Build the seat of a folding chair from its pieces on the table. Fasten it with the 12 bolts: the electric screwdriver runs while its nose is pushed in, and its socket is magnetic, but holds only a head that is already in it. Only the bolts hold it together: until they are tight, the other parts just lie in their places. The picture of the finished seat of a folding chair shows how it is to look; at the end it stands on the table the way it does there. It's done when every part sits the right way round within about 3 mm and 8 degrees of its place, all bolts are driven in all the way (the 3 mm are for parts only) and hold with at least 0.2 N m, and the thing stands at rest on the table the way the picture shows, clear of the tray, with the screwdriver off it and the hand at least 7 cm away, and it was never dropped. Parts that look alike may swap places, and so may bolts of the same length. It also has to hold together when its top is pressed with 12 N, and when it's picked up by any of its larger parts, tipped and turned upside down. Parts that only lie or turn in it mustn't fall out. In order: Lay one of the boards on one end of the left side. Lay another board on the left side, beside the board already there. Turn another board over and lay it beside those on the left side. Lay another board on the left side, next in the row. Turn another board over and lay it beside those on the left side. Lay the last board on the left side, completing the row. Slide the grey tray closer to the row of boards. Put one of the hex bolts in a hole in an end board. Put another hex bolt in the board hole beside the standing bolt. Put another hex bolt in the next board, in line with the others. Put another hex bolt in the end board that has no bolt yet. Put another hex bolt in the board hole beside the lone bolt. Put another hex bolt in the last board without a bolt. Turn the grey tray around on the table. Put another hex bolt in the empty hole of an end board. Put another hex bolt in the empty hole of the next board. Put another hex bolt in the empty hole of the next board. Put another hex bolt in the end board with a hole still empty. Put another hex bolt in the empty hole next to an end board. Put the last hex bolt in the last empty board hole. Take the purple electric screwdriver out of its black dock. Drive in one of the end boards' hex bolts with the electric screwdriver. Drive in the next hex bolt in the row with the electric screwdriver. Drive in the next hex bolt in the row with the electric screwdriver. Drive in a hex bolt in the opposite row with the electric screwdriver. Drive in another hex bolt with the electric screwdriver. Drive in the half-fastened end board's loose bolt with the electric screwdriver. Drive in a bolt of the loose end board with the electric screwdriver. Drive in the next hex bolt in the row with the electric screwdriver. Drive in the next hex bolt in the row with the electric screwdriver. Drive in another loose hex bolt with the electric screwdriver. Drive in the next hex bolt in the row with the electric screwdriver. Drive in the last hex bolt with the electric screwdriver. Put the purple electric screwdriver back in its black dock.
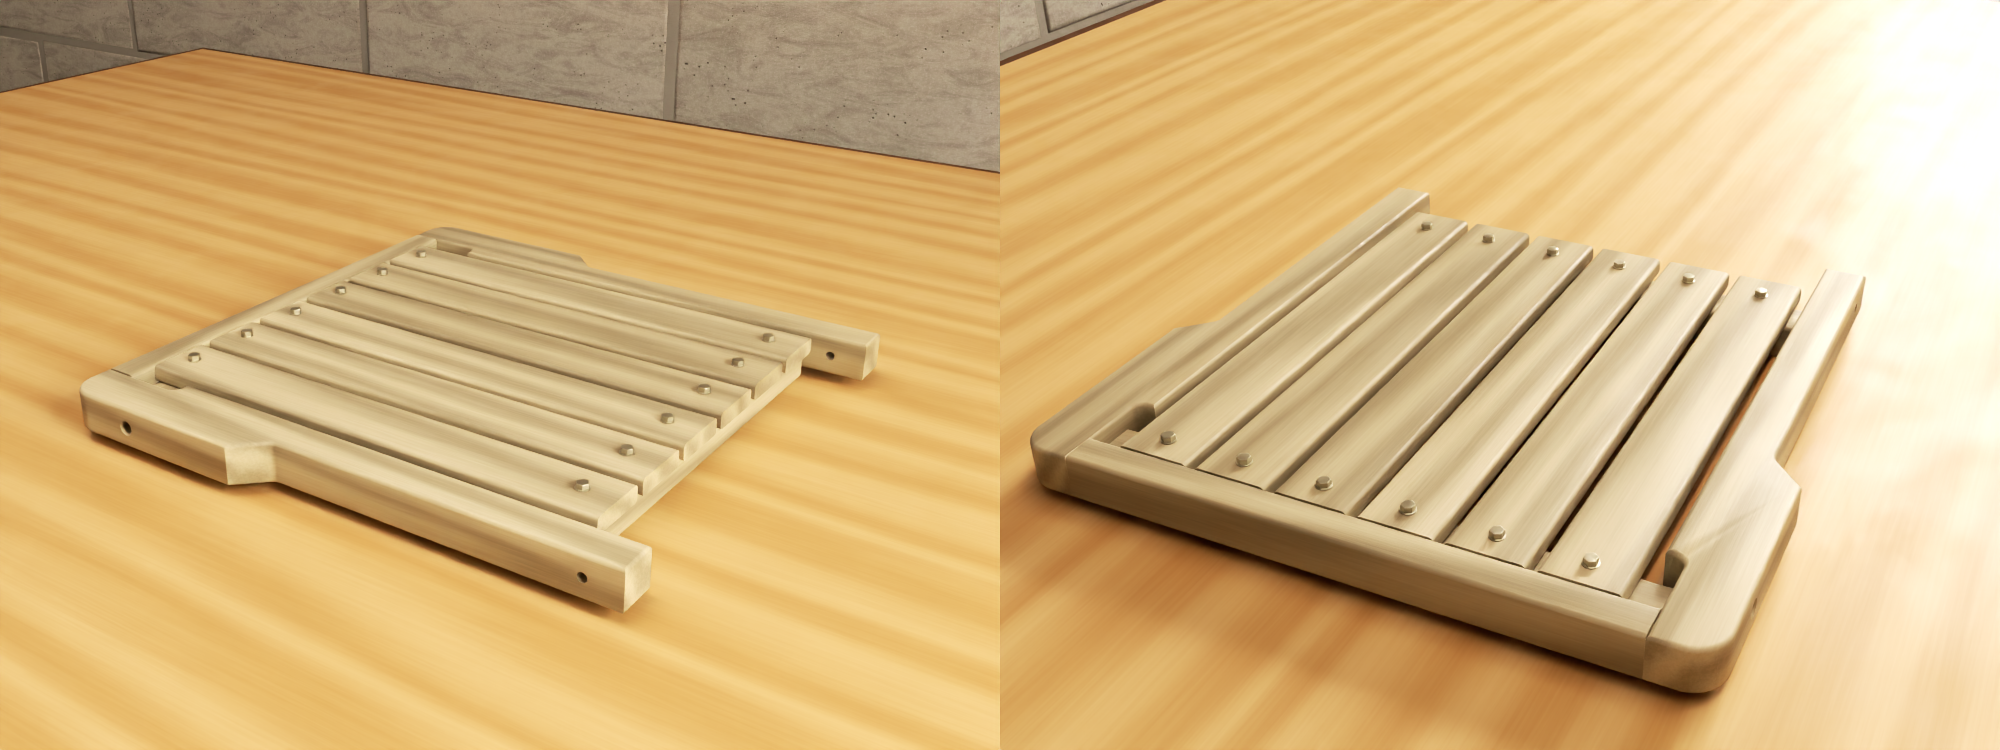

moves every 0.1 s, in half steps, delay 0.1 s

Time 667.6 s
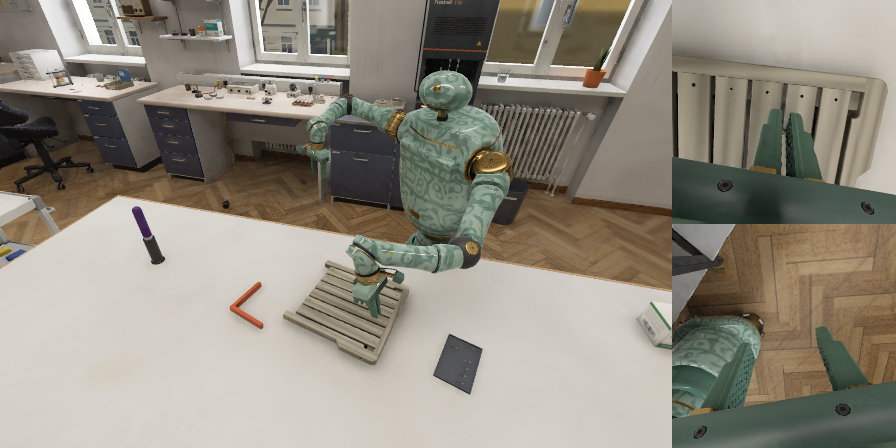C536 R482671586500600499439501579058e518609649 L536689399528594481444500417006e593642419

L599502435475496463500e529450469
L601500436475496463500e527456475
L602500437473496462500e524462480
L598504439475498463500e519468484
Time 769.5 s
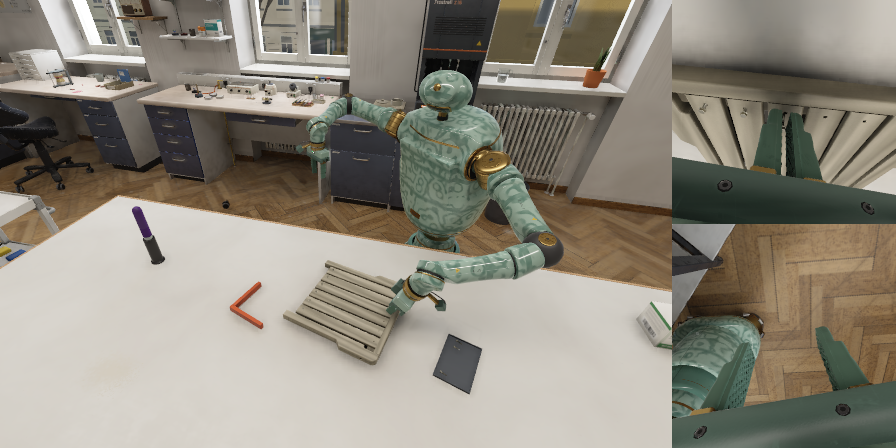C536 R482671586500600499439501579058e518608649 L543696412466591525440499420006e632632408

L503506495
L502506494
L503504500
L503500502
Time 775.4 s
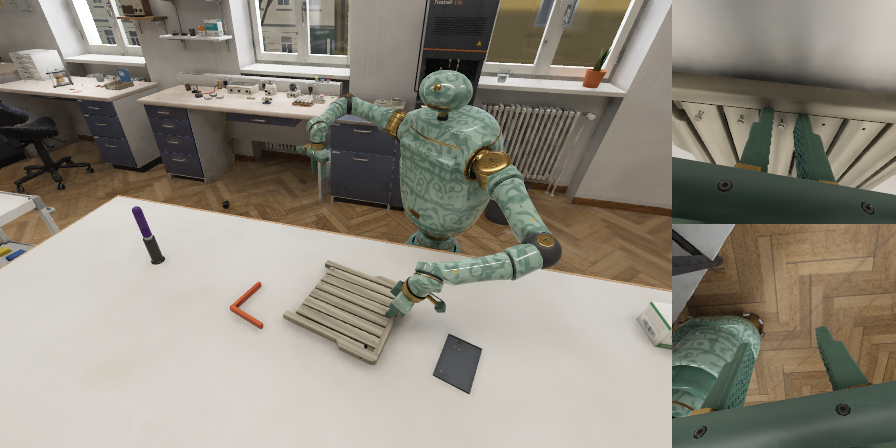C536 R482671586500600499439501579058e517608649 L543698411467592523441499420015e631632408

hold
L502496501
L503490500
L501480498
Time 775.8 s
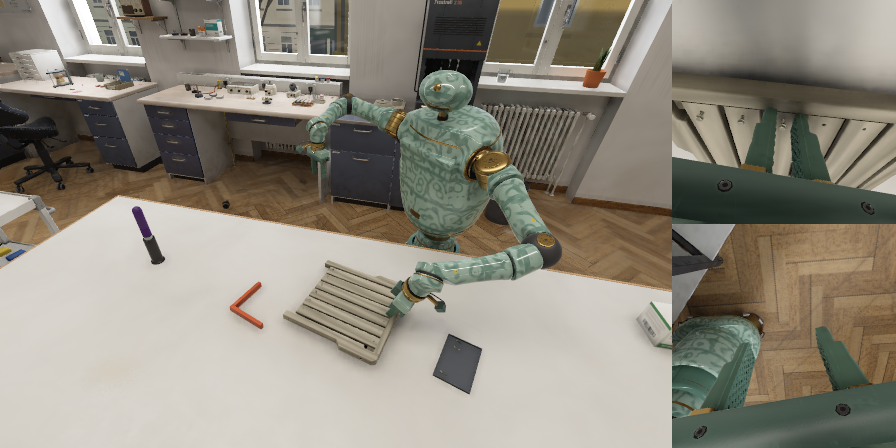C536 R482671586500600499439501579058e517608649 L543697412468592523441500420015e632632408

L501474498498500499505
L509472494495500494500
L518472488490500486500
L531476480484498477497
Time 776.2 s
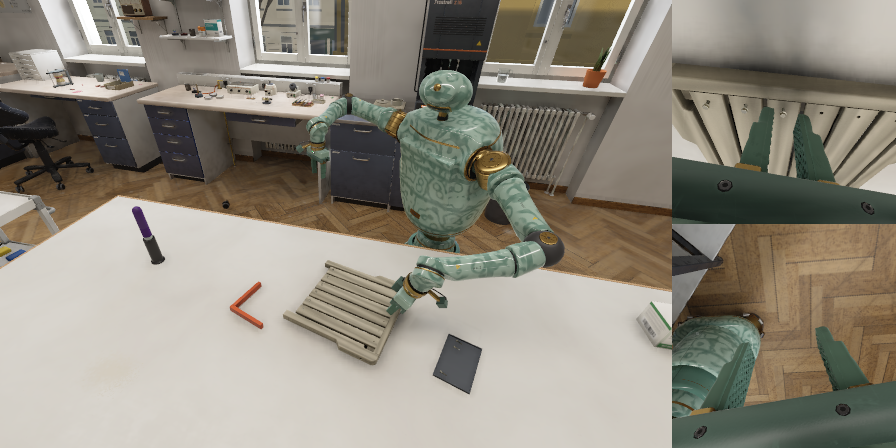C536 R482671586500600499439501579058e517608649 L545692410470593521441499419020e632629407

L542482475478498468500
L552490471473498459500
L560498466467498453500
L565502460467498450500
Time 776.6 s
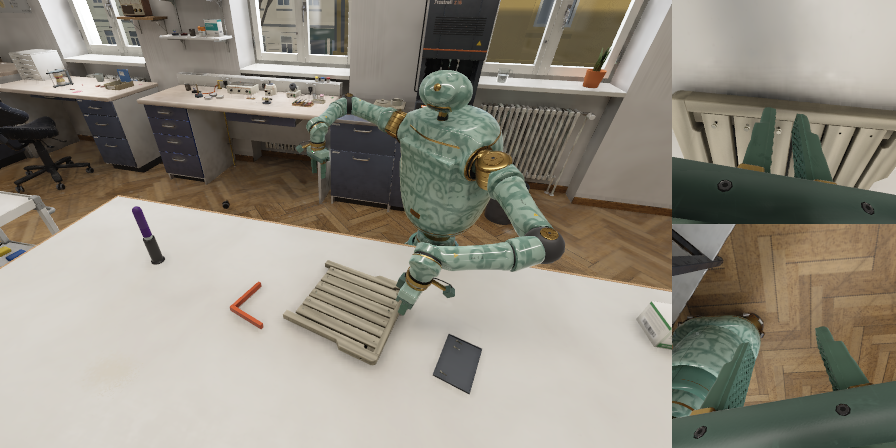C536 R482671586500600499439501579058e517608649 L554689405495600504442500419017e628626407

L566502458465498449500
L566502461465498449500
L565504462465500449500
L565504462465498449500
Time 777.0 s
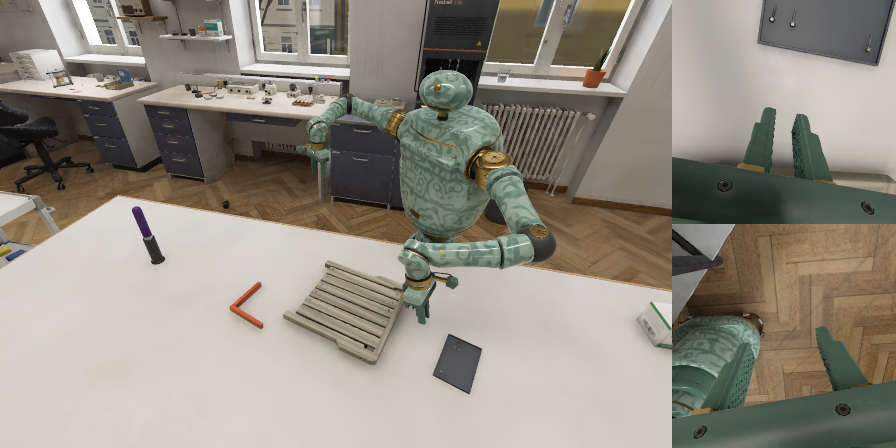C536 R482671586500600499439501579058e517608649 L568689396530593479443500418017e622626407

L564504464465498449500
L560504466467498453500
L555506470471500458500e462494505
L544514475475500466500
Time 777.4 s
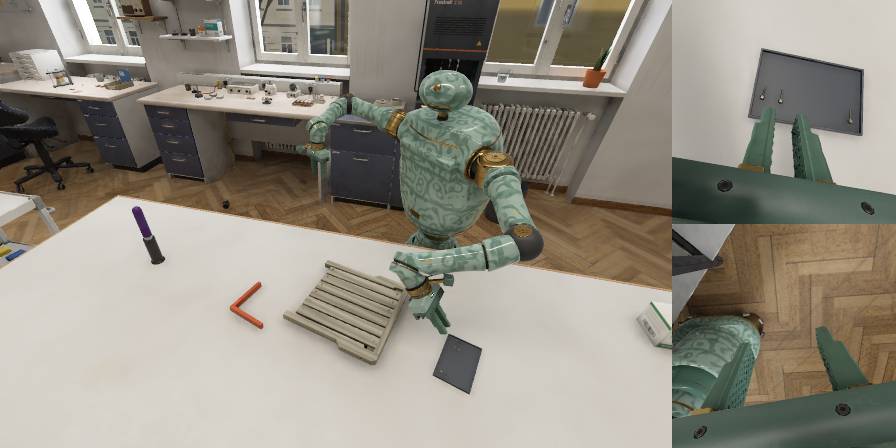C536 R482671586500600499439501579058e517608649 L581690389560570460444500417017e614625408

L533520481481500475500
L520526489489500485500
L509528497496500492500
L503524502
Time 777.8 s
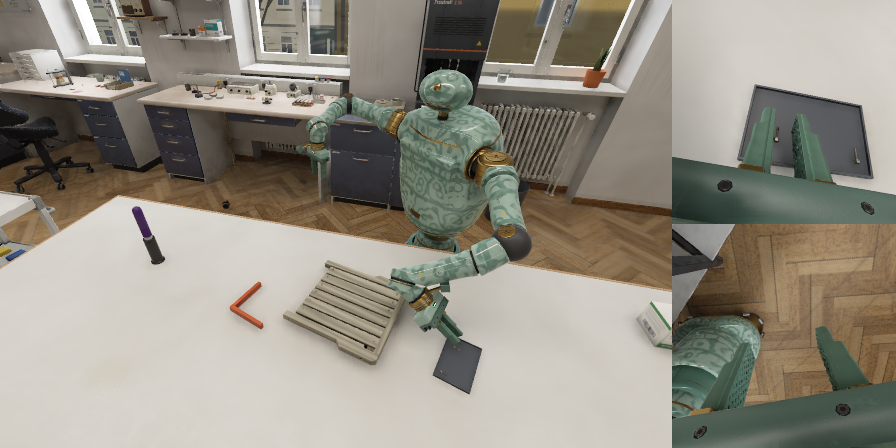C536 R482671586500600499439501579058e517608649 L587695385570554453444499417017e610629409

L502516501498500499500
hold
hold
hold
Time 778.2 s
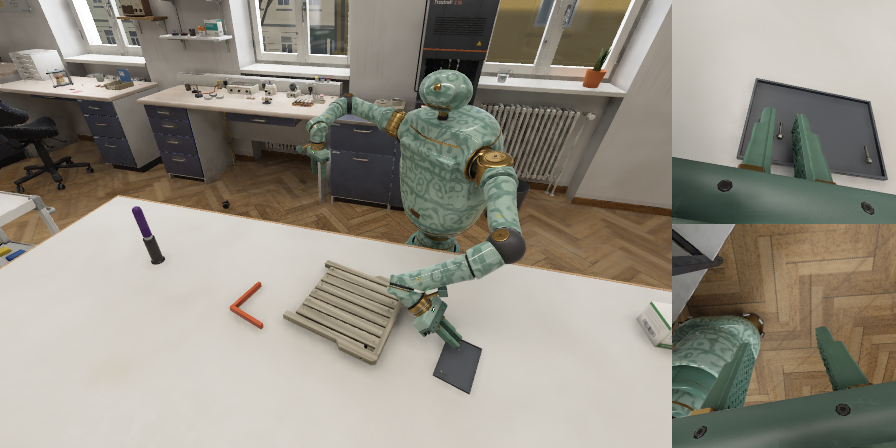C536 R482671586500600499439501579058e518608649 L587698385571553453445499417017e609630410

hold
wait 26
L500500500500500500493
L500504500
L500506500
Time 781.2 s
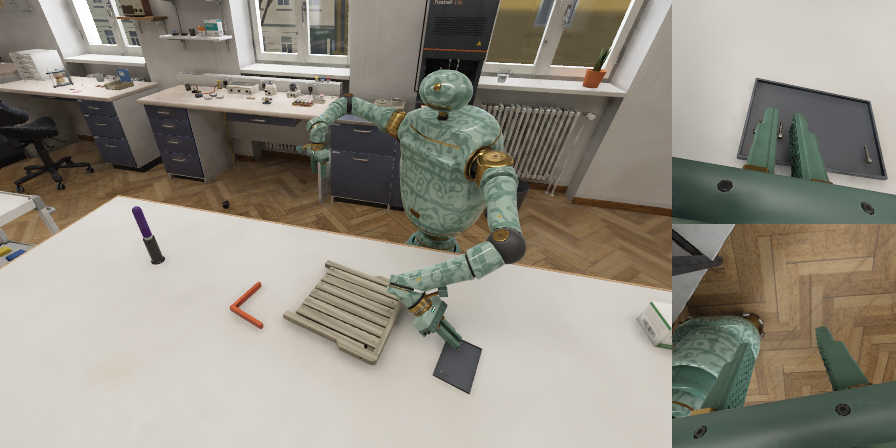C536 R482671586500600499439501579058e517608649 L587699385571553453445499417010e609630410

L500510500
L500512500
L501512498
L501510498
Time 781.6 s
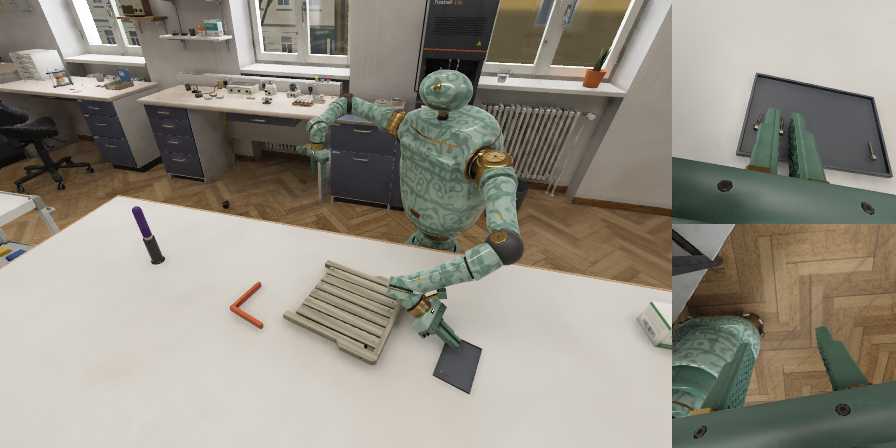C536 R482671586500600499439501579058e517608649 L587701385571553453445500417010e608632410

L501508498
L500504500
hold
L502500501502500501490
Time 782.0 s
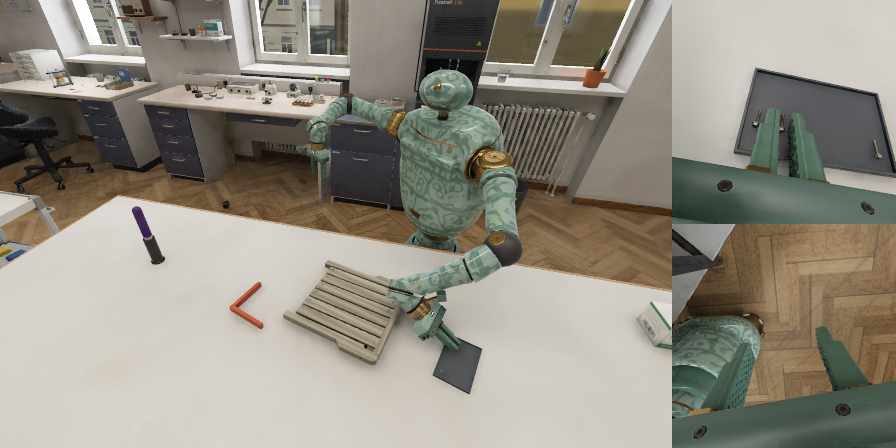C536 R482671586500600499439501579058e517608649 L587702385571553453445500417010e608633411

hold
hold
hold
L502498501
L502494501
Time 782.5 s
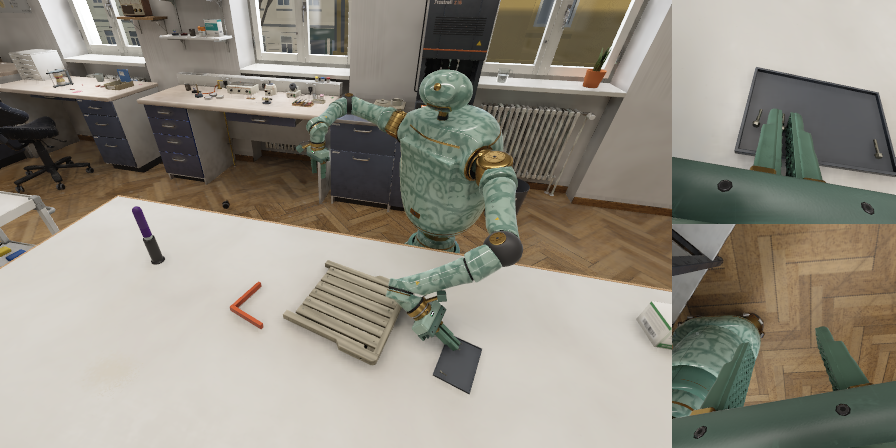C536 R482671586500600499439501579058e517608649 L587702385570553453445500417006e608633410

L499488502
L497482500499500502500
L493476500501500506500
L481470499506500512500
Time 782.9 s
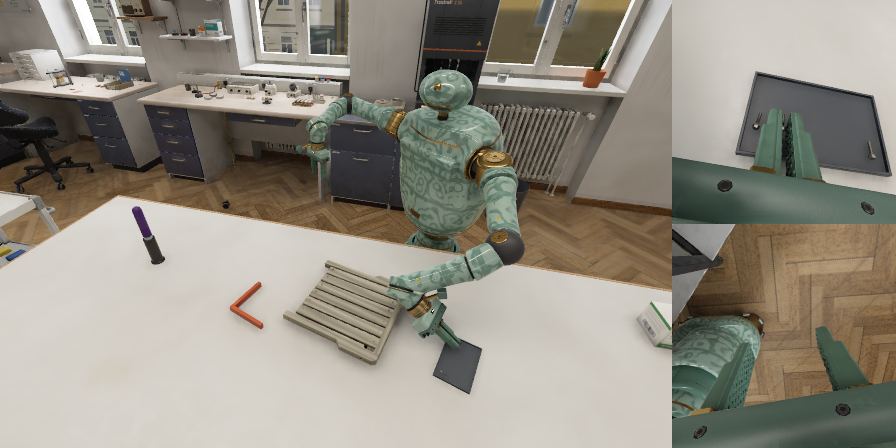C536 R482671586500600499439501579058e517608649 L586699385569555453444499417006e609630410

L466468500513500519500
L451472500519500528500
L438478501525500537500
L427484500530500545500
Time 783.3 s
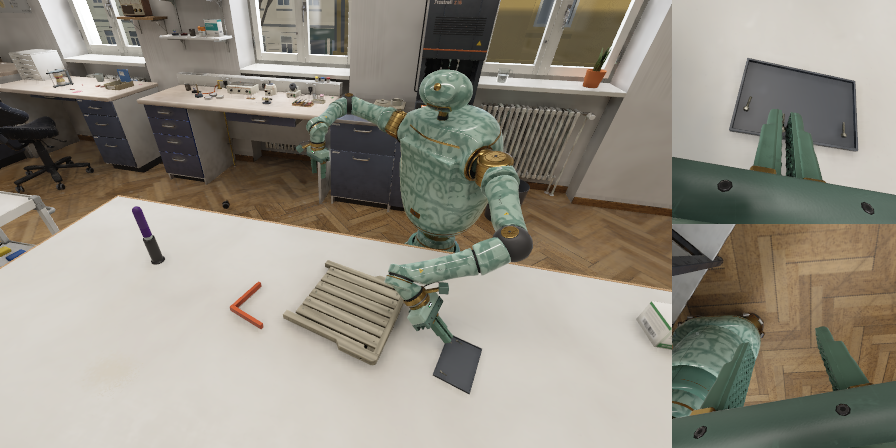C536 R482671586500600499439501579058e517608649 L574693385553577464445500417006e612627408

L420488500532500549500
L418488499533500550500
L420488500534500553500
L418488502534500553500
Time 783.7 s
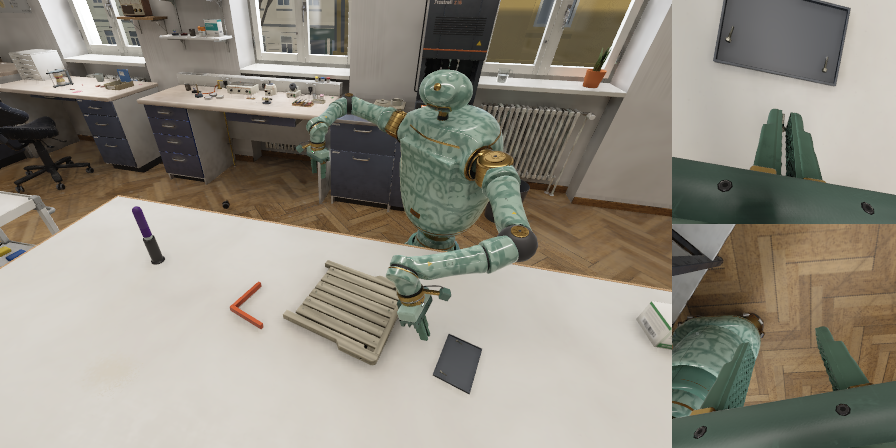C536 R482671586500600499439501579058e517608649 L559691385526595483445500416006e615627408

L417486503534500553500
L416486505534500553500
L420486503532500552500
L429492504528500547500e496510502
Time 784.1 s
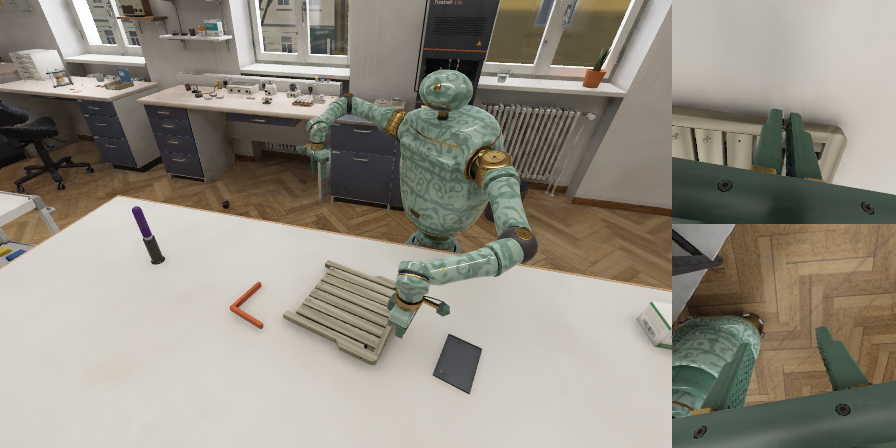C536 R482671586500600499439501579058e518608649 L541688386489599508445501417006e614629408

L439498504524500539500
L453510504518498530500
L469520503512498521500
L484526501506500512500
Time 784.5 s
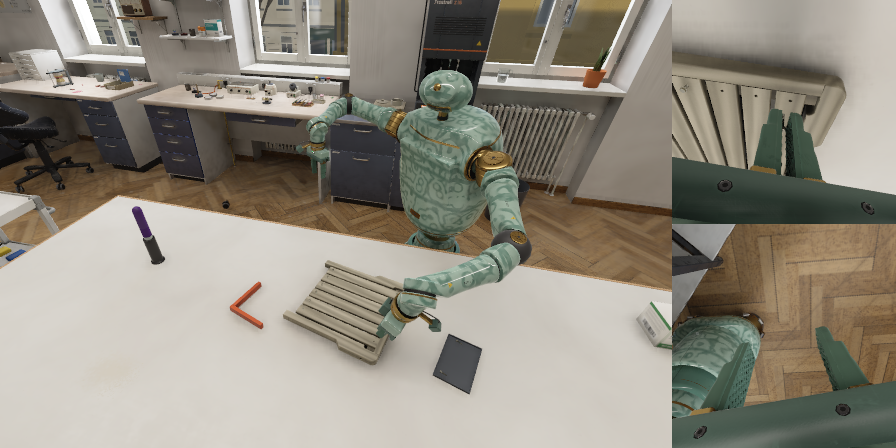C536 R482671586500600499439501579058e517608649 L531690386467592522445500416006e612632409

L493526503
L499520502
L500512503
L502506501
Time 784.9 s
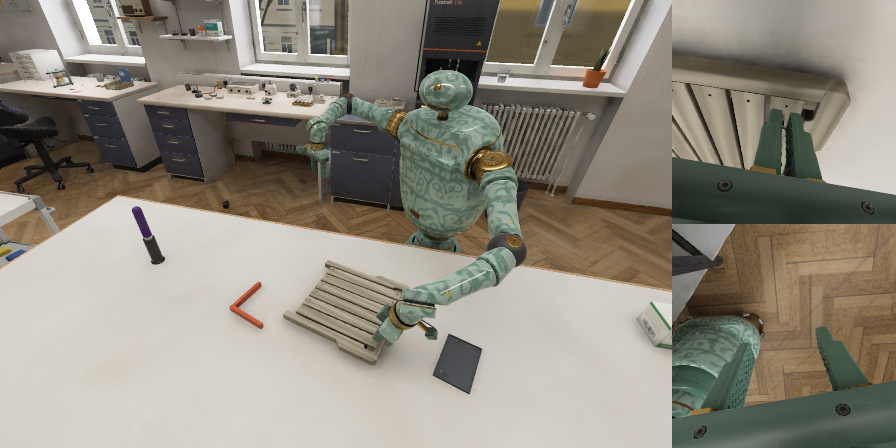C536 R482671586500600499439501579058e518608649 L529694387465591523445500417006e611635410

hold
hold
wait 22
L500500497
L498500496
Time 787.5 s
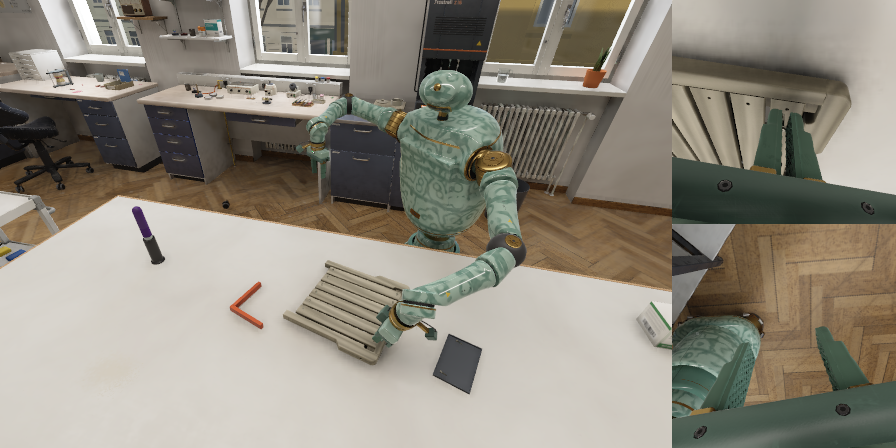C536 R482671586500600499439501579058e517608649 L530694387465591523445500417006e611635410

L497502498
L498504499
L500508500
L501508498
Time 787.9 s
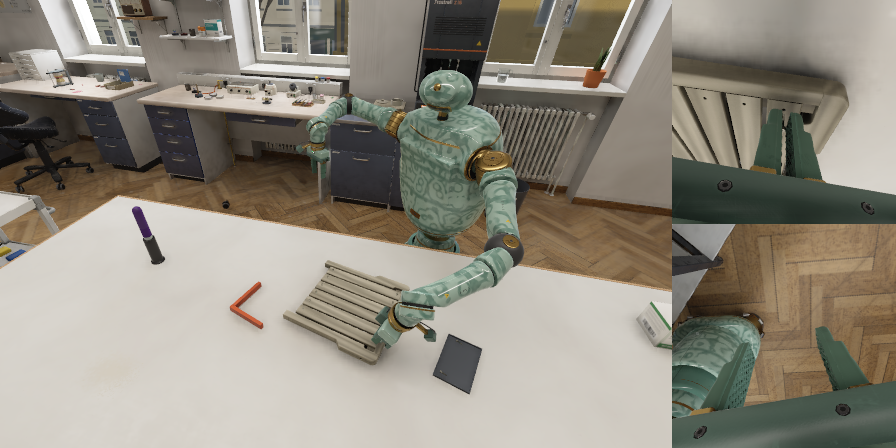C536 R482671586500600499439501579058e517608649 L529695386465591523445500417006e610635411

L500506500
L500506500
hold
hold
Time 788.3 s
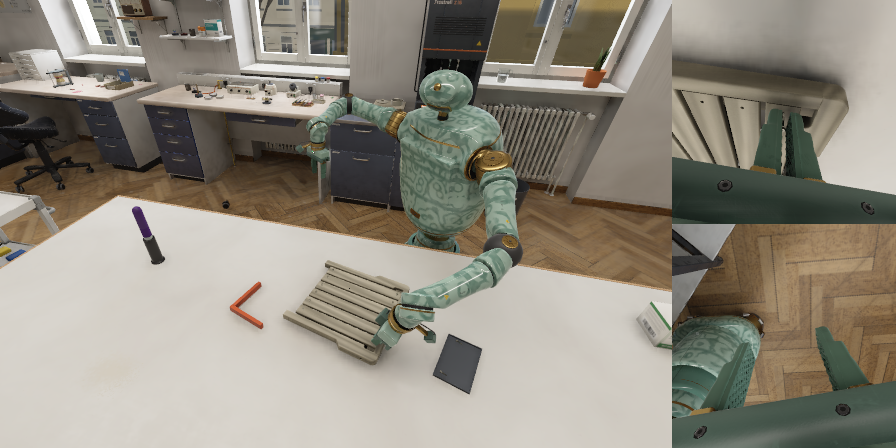C536 R482671586500600499439501579058e517608649 L529696386465591523445500417006e609636411

hold
hold
hold
hold
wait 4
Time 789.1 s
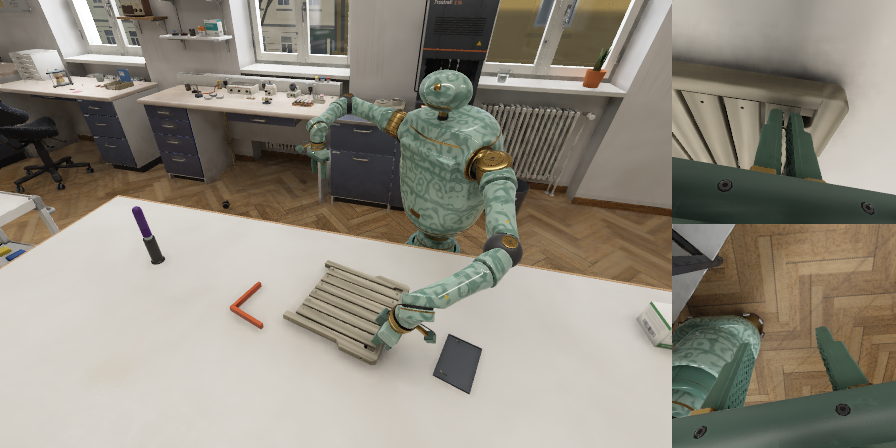C536 R482671586500600499439501579058e517608649 L529696386465591523445500417006e609636411

hold
L500504497
L498504499
L499504502
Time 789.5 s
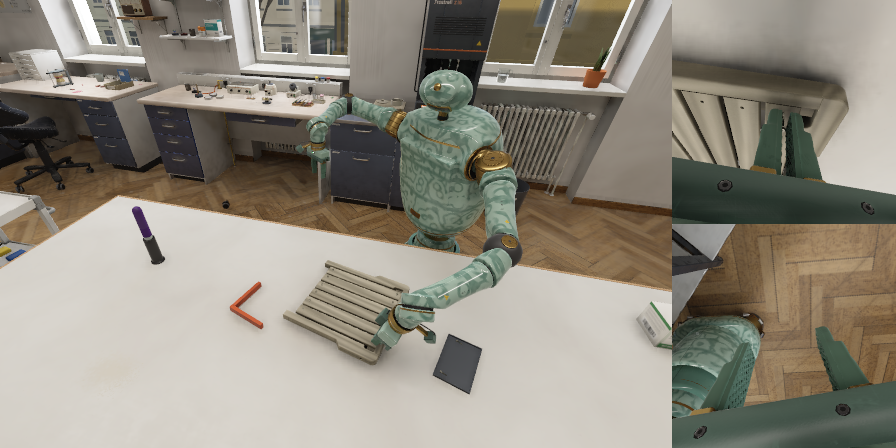C536 R482671586500600499439501579058e517608649 L529696386465591523445500417006e609636411

hold
L502506504
hold
L505504503
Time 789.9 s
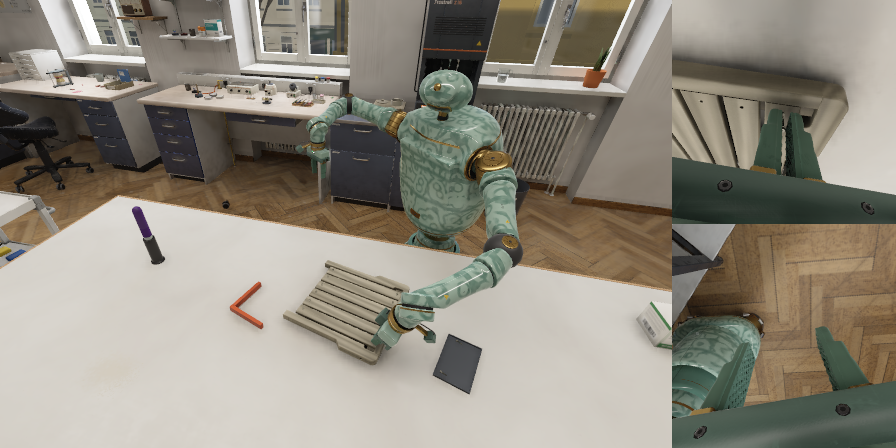C536 R482671586500600499439501579058e517608649 L529696386465591523445499417006e610636411

L506504502
hold
L504506498
hold
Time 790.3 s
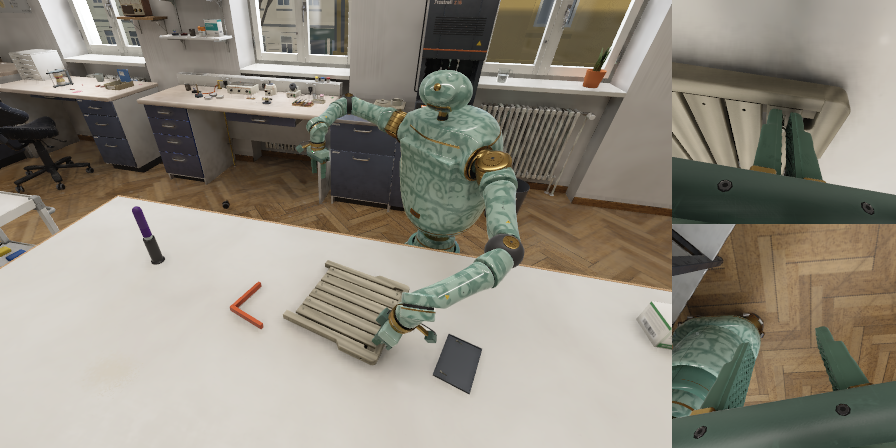C536 R482671586500600499439501579058e517608649 L529697386465591523445500417006e610636411

hold
L500500500
L500502500
L500504500
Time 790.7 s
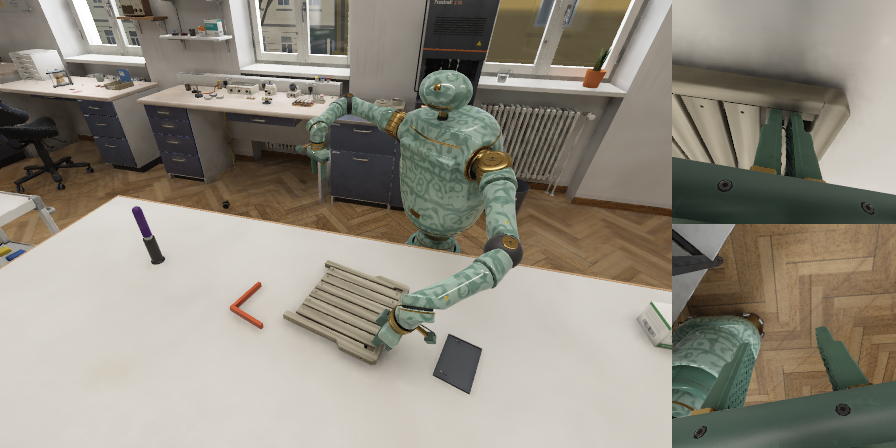C536 R482671586500600499439501579058e518608649 L529697386465591523445500417006e610636411

L503506500
L503506500
L503506500
L502508501
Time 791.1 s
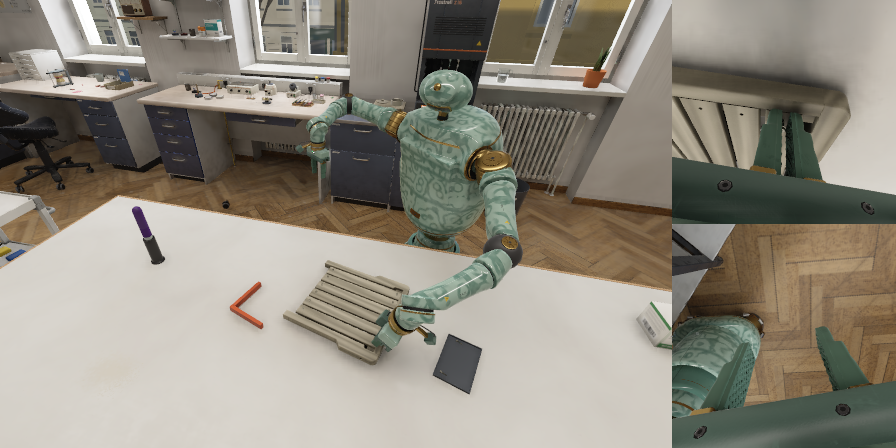C536 R482671586500600499439501579058e518608649 L529698386465591523445500417006e610636411

L502510501
L502508501
L502508501500500497500
hold
L503506500
L500500500500500500500
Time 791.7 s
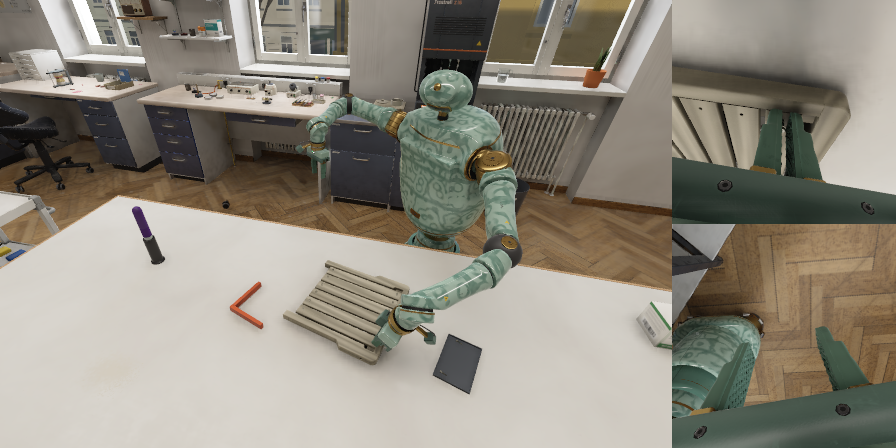C536 R482671586500600499439501579058e517608649 L529698386465591522445500417006e609636411

hold
hold
hold
hold
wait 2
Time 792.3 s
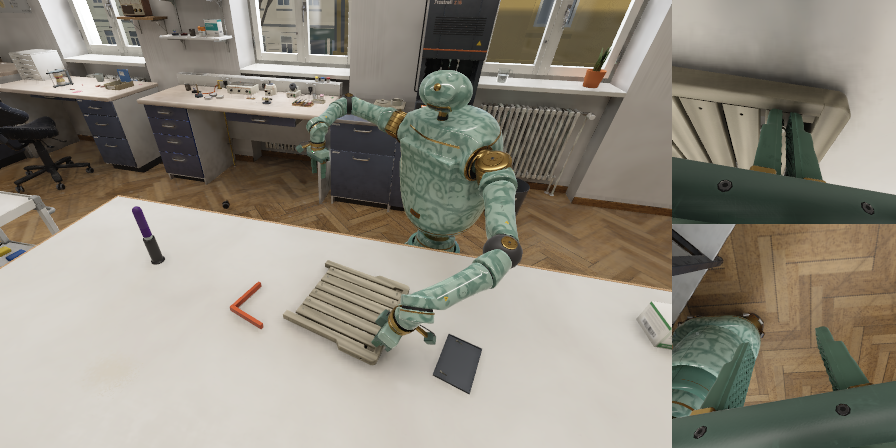C536 R482671586500600499439501579058e517608649 L529698386466591523445500417006e609636411

hold
hold
hold
hold
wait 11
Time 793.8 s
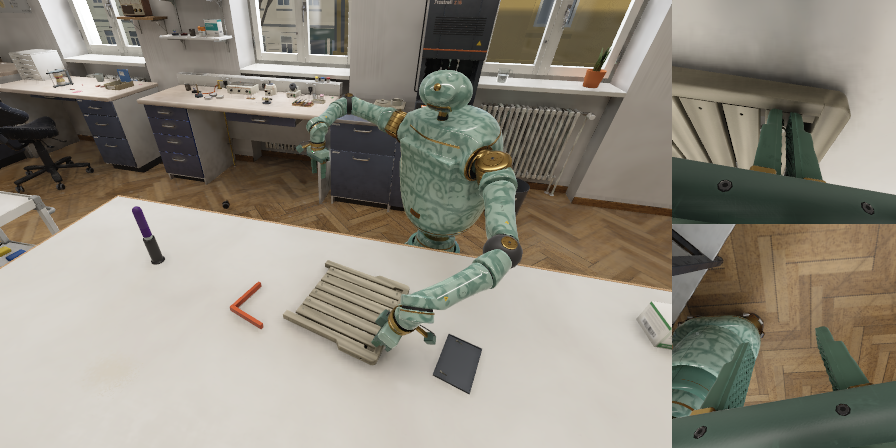C536 R482671586500600499439501579058e517608649 L529698386466591523445500417006e609636411

hold
hold
hold
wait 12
L500500500500500500515
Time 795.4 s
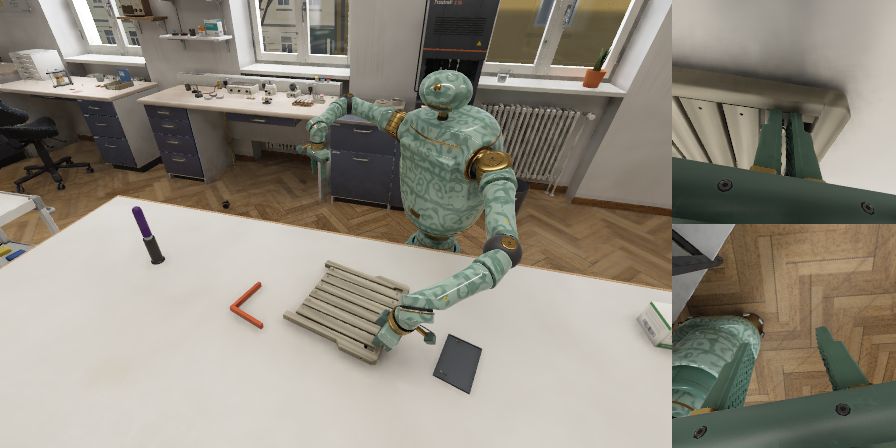C536 R482671586500600499439501579058e517608649 L529698386466591523445500417006e609636411

L500500500500500500509
hold
hold
hold
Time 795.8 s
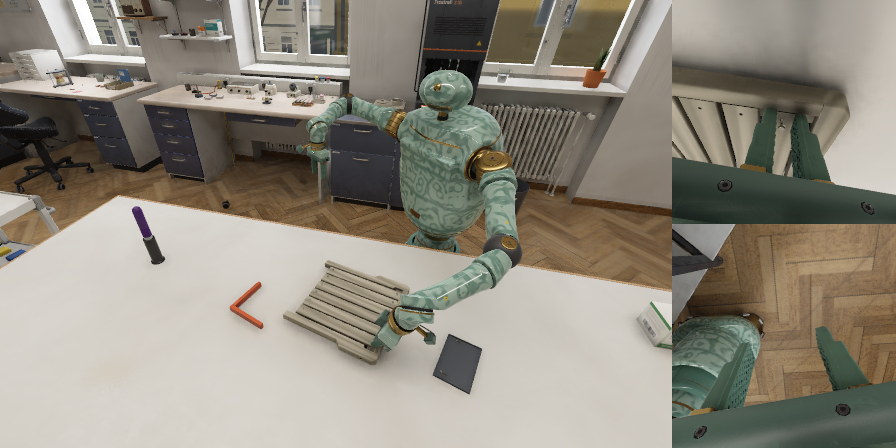C536 R482671586500600499439501579058e517608649 L529698386466591523445500417015e609636411

L502494501
L502488501
L502478501
L506470502497500498505
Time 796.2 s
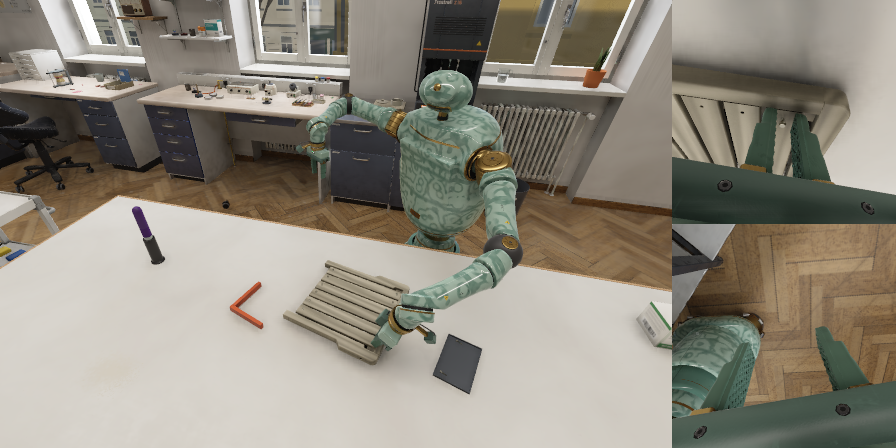C536 R482671586500600499439501579058e517608649 L529696386466591523445500417015e610635411

L518468503492500490500
L532472503488502482497
L548478502481502475500
L562486502477502467500
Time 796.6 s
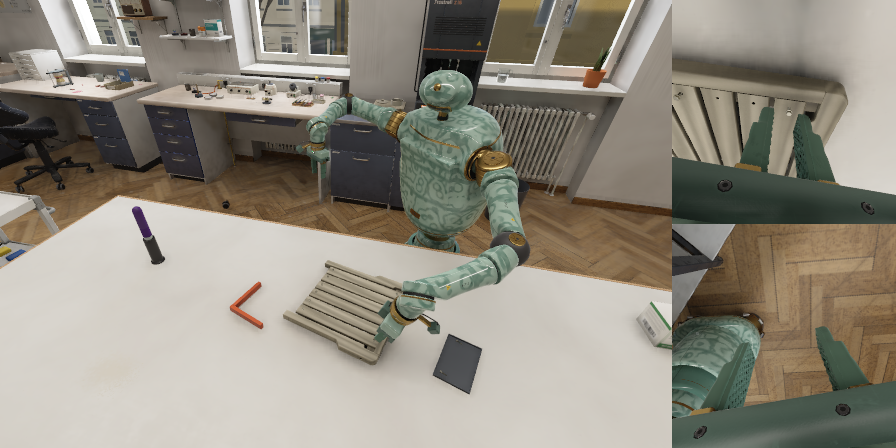C536 R482671586500600499439501579058e517608649 L534690386474595516444499417017e614631409

L574494503471502458500
L583500504467504453500
L589502506464504450500
L590502507465502449500
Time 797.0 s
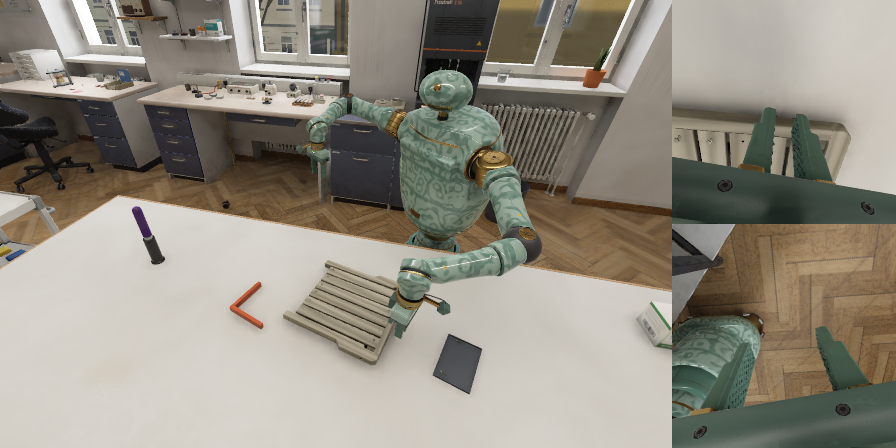C536 R482671586500600499439501579058e517608649 L550689387504600494442497418017e618627407

L588502507465502449500
L585504508465504449500
L584504505465504449500
L583506504465502449500
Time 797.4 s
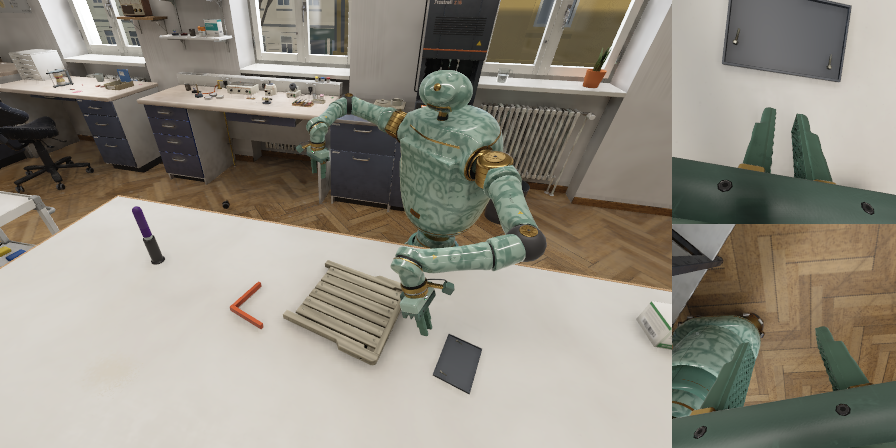C536 R482671586500600499439501579058e517608649 L571690389542584465439498421017e618625407

L577508505467502453500
L569514506473502459500
L554520506478502468500e472496505
L539526503484502477500
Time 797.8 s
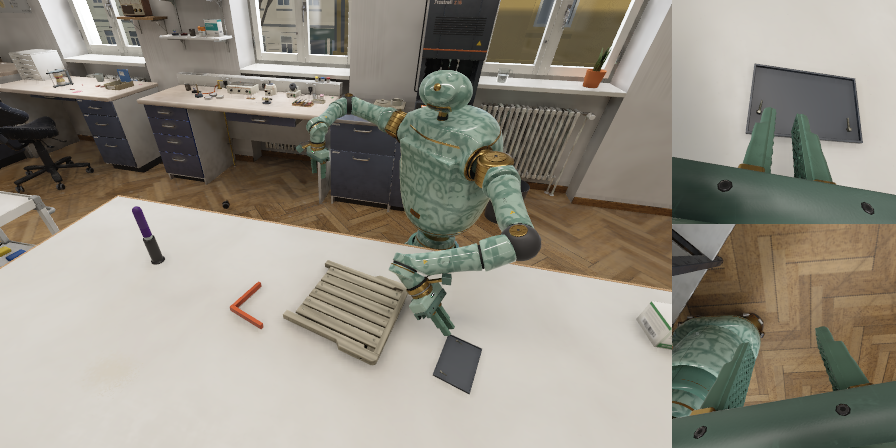C536 R482671586500600499439501579058e518608649 L584692390561562451438499422017e613625408

L524526500490500486500
L514526500
L504518501498500499500
L502512501
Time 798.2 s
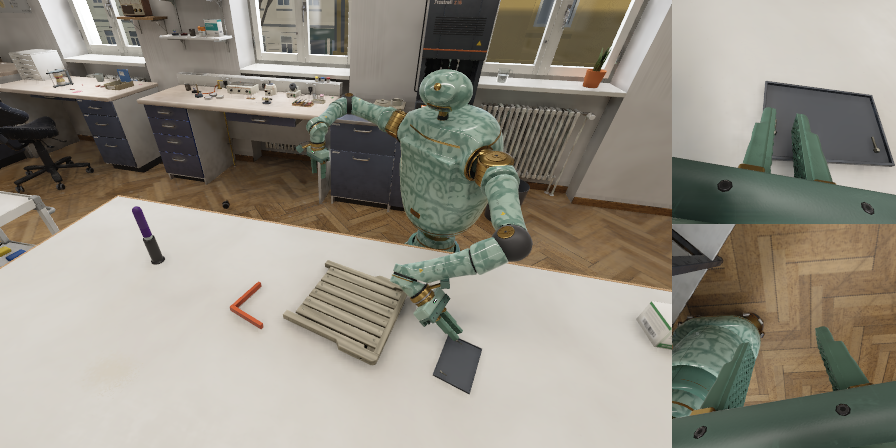C536 R482671586500600499439501579058e517608649 L588698390566553447437499422017e611628409

hold
hold
hold
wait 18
L503502500500500500494
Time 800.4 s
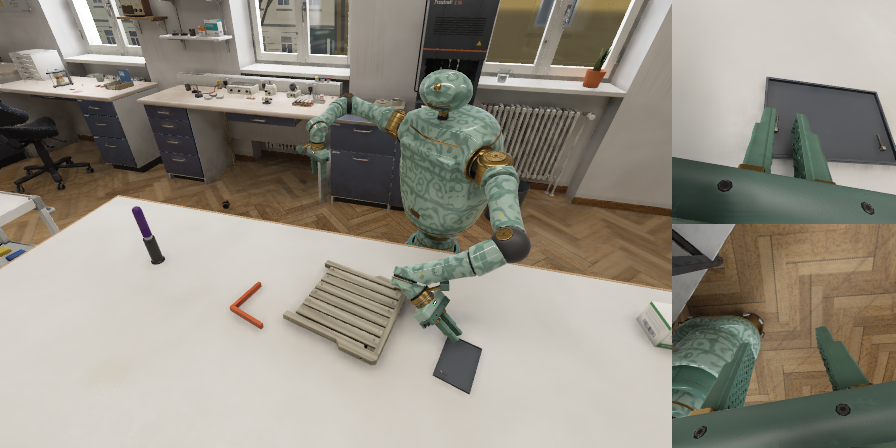C536 R482671586500600499439501579058e517608649 L588699390566553447437499422017e611628409

L507504500500502500500
L510508500
L510510500500502500500
L507510500500502500500
